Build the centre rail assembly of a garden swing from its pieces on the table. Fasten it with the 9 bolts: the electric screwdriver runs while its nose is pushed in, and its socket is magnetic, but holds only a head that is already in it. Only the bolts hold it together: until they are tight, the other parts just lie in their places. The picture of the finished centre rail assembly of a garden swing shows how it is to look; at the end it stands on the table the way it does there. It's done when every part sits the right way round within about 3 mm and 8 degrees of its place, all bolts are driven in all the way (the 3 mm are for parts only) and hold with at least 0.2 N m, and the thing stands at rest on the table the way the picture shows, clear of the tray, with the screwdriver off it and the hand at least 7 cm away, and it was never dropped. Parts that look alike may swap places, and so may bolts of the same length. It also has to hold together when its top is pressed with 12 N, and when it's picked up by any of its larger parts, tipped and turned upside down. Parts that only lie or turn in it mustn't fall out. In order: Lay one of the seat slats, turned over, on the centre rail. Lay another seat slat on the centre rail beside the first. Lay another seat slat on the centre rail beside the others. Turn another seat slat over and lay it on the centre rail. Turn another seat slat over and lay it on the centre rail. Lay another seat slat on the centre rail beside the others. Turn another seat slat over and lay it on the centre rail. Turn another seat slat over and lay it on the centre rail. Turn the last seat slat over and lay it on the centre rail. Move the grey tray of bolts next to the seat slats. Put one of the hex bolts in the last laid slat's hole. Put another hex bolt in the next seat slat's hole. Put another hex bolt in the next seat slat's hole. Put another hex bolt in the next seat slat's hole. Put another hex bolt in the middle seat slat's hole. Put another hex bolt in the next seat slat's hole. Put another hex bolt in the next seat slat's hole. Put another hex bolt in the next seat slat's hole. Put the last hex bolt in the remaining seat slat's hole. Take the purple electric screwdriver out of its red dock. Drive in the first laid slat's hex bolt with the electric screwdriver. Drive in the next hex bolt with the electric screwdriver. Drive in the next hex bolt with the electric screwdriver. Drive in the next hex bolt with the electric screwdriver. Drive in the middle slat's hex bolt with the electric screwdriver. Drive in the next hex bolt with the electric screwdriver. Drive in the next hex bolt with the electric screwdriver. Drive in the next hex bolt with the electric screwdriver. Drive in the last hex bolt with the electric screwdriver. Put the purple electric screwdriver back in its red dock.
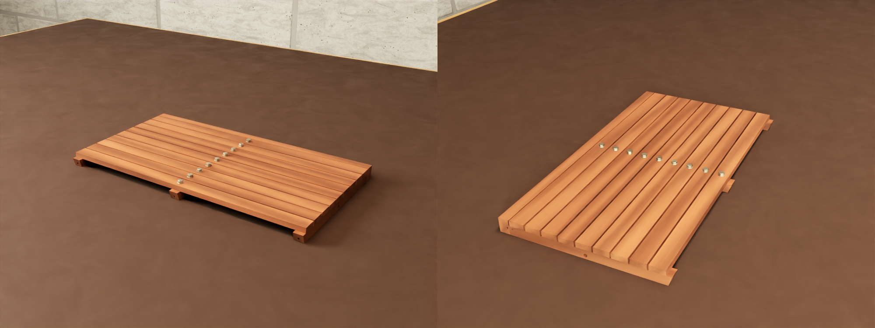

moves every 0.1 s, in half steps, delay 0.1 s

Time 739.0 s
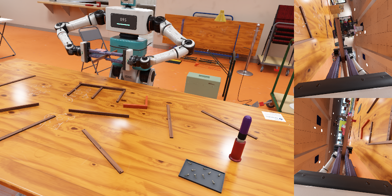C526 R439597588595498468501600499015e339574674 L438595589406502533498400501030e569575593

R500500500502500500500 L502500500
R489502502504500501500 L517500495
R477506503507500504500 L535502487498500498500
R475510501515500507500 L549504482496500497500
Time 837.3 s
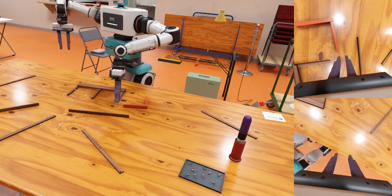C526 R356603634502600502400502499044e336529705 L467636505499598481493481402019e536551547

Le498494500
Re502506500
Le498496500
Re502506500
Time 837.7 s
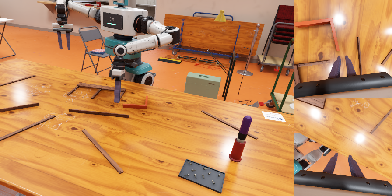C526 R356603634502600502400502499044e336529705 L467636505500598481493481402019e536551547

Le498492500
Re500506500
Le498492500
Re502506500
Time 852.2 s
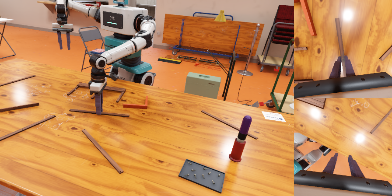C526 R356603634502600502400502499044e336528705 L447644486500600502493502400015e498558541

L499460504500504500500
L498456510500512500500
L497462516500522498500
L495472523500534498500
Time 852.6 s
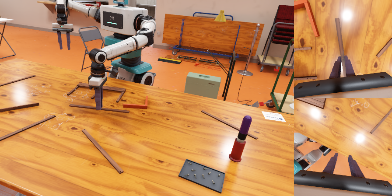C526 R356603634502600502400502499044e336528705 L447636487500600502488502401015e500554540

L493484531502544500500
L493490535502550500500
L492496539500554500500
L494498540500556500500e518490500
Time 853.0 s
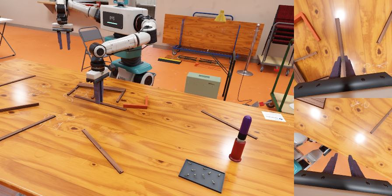C526 R356603634502600502400502499044e336528705 L445632494502600502458502409015e505551540

L494498540502556500500
L490498537502554500500
L490500537500554500500
L490498537500556500500
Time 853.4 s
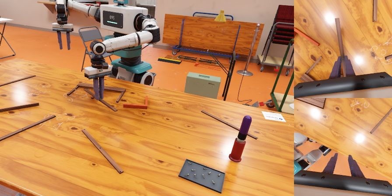C526 R356603634502600502400502499044e336527705 L443632503502600501424502436015e508550540

L492496539502556500500
L494498540502554500500
L494500540500554500500
L491500541500556500500
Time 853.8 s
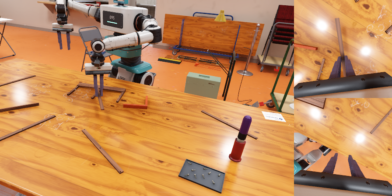C526 R356603634502600502400502499044e336527705 L441631512502600500404502474015e511550540

L490498541502556500500
L492500539502554500500
L492500539500554500500e500492500
Re500506500 L492500539500554500500
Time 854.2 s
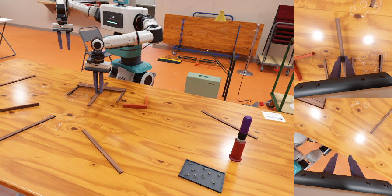C526 R356603634502600502400502499044e336527705 L439631521502600499401502517015e512550540

L490498539500556500500e496496499
L492498539502556500500
L490496539502554500500
L494502540500554500500
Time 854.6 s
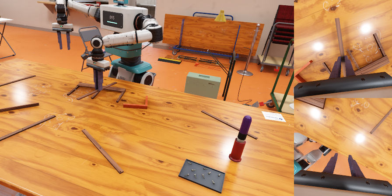C526 R355602634502600502400502499044e336527705 L437630530501600498418502557015e512548540

L492500539500556500500
L492498539500556500500
L492498539500554500500
L492498537502554500500
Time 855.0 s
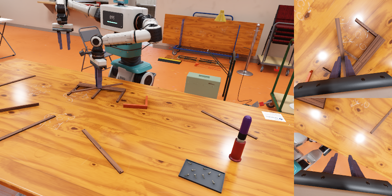C526 R356603634502600502400502499044e336527705 L436631539500600498449502586015e511549540

L492498537502556500500
L492500539500554500500e486494499
L492504537500550500500
L494512529500542500500
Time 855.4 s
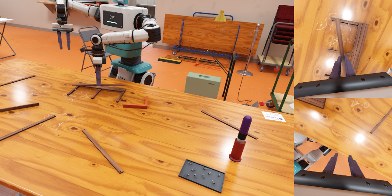C526 R356603634502600502400502499044e336527705 L435630548499600498489502599015e509548540

L496520522500532500500
L497524514500520500500
L498526508500510500500
L499522504500504500500
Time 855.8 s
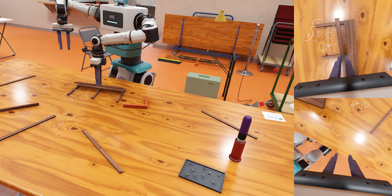C526 R356603634502600502400502499044e336527705 L434634553499600498515502599015e506550540

L500514500
hold
L500502500
hold
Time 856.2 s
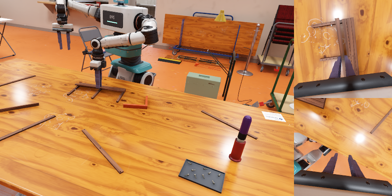C526 R356603634502600502400502499044e336527705 L434637553499600498517502599015e506551540

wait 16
L501502504
L502508509
L500510508
L498510508
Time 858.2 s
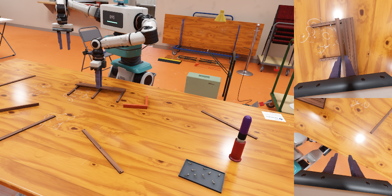C526 R356603634502600502400502499044e336527705 L434638554499600498517502599015e506552540

L499510506
L502508502
L502506500
L500504502
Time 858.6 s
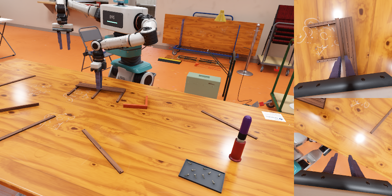C526 R356603634502600502400502499044e336527705 L434640556499600498517502599015e505553540

hold
L500500500
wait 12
L500498500
L500500500
hold
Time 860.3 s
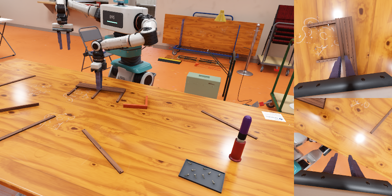C526 R356603634502600502400502499044e336527705 L434641556499600498517502599015e505553540

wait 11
L500500500500500500515
L500500500500500500506
hold
hold
hold
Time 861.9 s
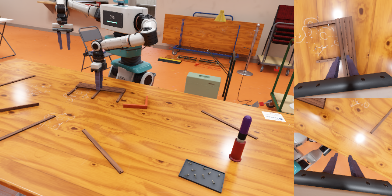C526 R356603634502600502400502499044e336527705 L434641556499600498517502599030e505553540

hold
L500500500500500500510
L500488500
L500472500500500500523
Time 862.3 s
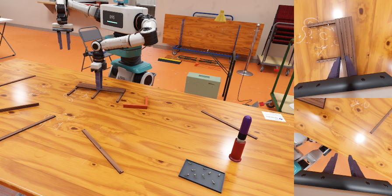C526 R356603634502600502400502499044e336527705 L434641556499600498517502599021e505553540

L500466500
L502466502
L502476502
hold
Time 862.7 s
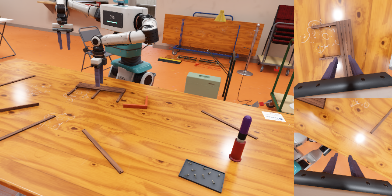C526 R356603634502600502400502499044e336527705 L434633556499600498517503599044e506550540

L500500500
hold
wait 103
L500498500500498500500
L506484499500496500500
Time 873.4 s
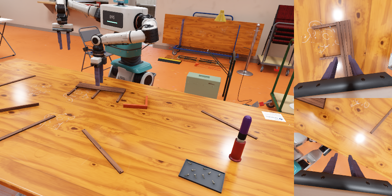C526 R356603634502600502400502499044e336527705 L434633556499600498517502599044e506550540

L517464497500492500500
L529448498500486500500
L539436498500480500500
L546426497500476500500
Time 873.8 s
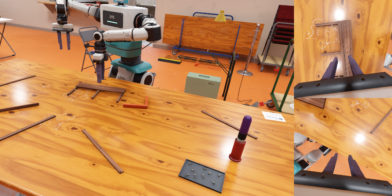C526 R356603634502600502400502499044e336527705 L438626556499600498510502599044e511547540

L549424498500474498500
L547430498500476498500e549470512
L543442499500478498500
L533458499502484498500
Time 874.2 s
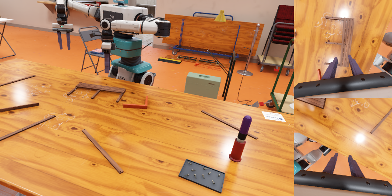C526 R356603634502600502400502499044e336527705 L448610555499600497491503600044e522541543

L521474498502490498500
L511490498
hold
hold
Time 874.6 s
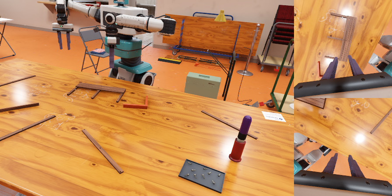C526 R356603634502600502400502499044e336528705 L453603555500600498483502599044e528539544

hold
L500500500
hold
B500500499
R499500506500502500500 L494500501 B500500489
R494500521500506500500 L477500503500504500500 B500500472
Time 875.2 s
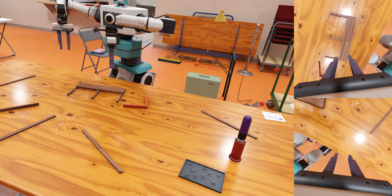C526 R356603634502600502400502499044e336528705 L452603555500600498483502599044e527539544

R490500541500510500500 L460500508498510500500 B500500456
R491502545500510500500 L455498511498512500500 B500500450
R495500532500508500500 L470498508500508500500 B500500455
R499498504500502500500 L496500499 B500500469
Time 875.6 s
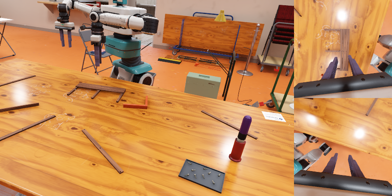C526 R351603657503600502402502519044e343531728 L430603560500600498503502600044e504538537

R503498474500494500500 L522502490500494502500 B500500487
R503500456502488500500 L540502484500488502500
R503500458502490500500 L540500486500490502500
R503500474500494500500 L526500491500494500500
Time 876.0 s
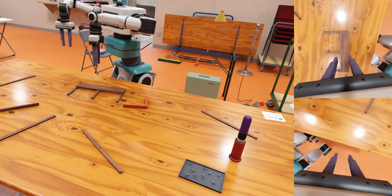C526 R351603656502600502402502518044e346529731 L432603559499600498502503600044e501539535

R500500488 L511498498
hold
R500500500 L500500500
hold
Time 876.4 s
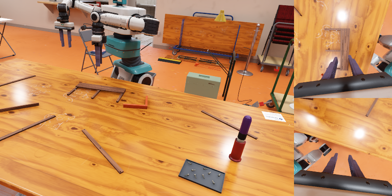C526 R352603653503600502401502516044e345528727 L434603559499600498500502600044e505539535

hold
hold
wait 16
L495504487498496502500
L485512466493490505503
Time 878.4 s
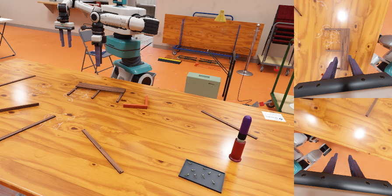C526 R352603653502600502401502517044e345528727 L434603559499600498500503600044e505539535

L473518445490484508500
L464522427487478512496
L460522418485476515500
L459522412484474517492
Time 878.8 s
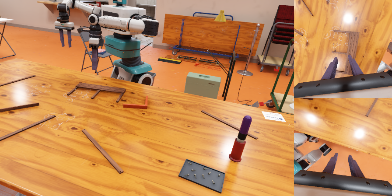C526 R352603653502600502401502516044e345528727 L428607547495599490488509599047e505541535

L458522409484474517500
L455524411484474517500e488506498
L455524413486476520500
L457522411486476520497
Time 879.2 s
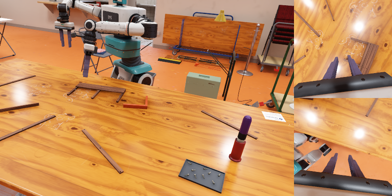C526 R352602653502600502401502517044e345528727 L419612527486596477467517593039e503543535

L461522412486476520500
L459522412487476522500
L457522411487476524500
L455522411487476524497
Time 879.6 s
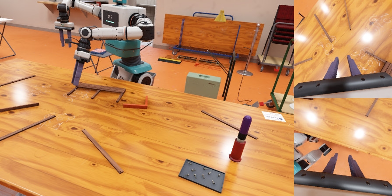C526 R352603653502600502401502516044e345527727 L409617507478591465448520583036e500547534

L455522411489478524500e474516499
L457520411488478526500
L459518412488478526500
L459518414490478527497
